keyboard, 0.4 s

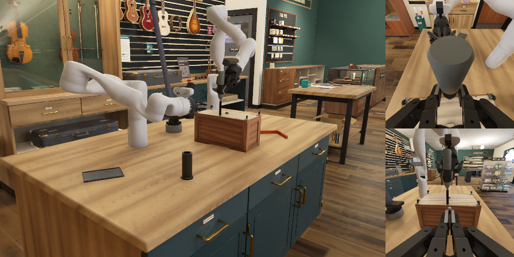R 43 223 1326, 56 10 82, 83 0 -56, 3. L 146 170 1493, -50 64 -59, -77 -1 64, 30. Camera 464, 0 24 97, 100 -1 0

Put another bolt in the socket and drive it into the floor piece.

L> x30
